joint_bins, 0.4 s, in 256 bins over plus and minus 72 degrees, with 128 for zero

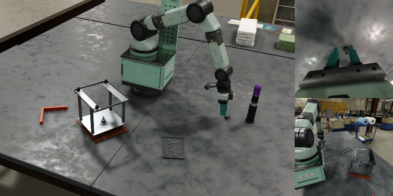R joints -74 56 6 101 -4 15 -16, 96 478 48, -3 15 -99, -99 -10 2, 32. Camera 1627 648 1026, -79 -31 -53, -39 92 4

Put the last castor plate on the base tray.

128 130 129 126 127 124 127 88
